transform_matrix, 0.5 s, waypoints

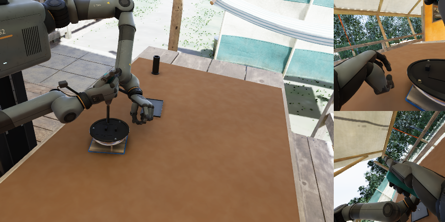R 468 122 1018, -24 93 29, 97 20 14, 0, tips 71 93 78, 24 39 90, 6 28 77, -12 28 72. L 583 145 816, 32 -56 -76, -89 8 -44, 1, tips 17 -34 107, 25 -59 109, 6 -44 75, -13 -40 67. Base. Camera 1050 -610 1478, -36 76 -55, 87 48 10
right matrix: -0.069 0.969 -0.236 0.468 -0.311 0.204 0.928 0.122 0.948 0.137 0.288 1.018; gripper: 0.000; thumb: 0.071 0.093 0.078; index: 0.024 0.039 0.090; middle: 0.006 0.028 0.077; ring: -0.012 0.028 0.072
left matrix: -0.308 -0.895 0.323 0.583 -0.825 0.083 -0.559 0.145 0.473 -0.439 -0.764 0.816; gripper: 0.001; thumb: 0.017 -0.034 0.107; index: 0.025 -0.059 0.109; middle: 0.006 -0.044 0.075; ring: -0.013 -0.040 0.067
base: 0.000 0.000 0.000

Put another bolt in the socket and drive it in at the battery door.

right matrix: -0.057 0.971 -0.231 0.468 -0.311 0.202 0.929 0.123 0.949 0.125 0.291 1.012; thumb: 0.066 0.095 0.079; index: 0.024 0.038 0.083; middle: 0.006 0.029 0.070; ring: -0.012 0.030 0.067
left matrix: -0.308 -0.895 0.322 0.584 -0.825 0.083 -0.559 0.145 0.474 -0.438 -0.764 0.816; thumb: 0.017 -0.033 0.107; middle: 0.006 -0.044 0.074; ring: -0.013 -0.040 0.066
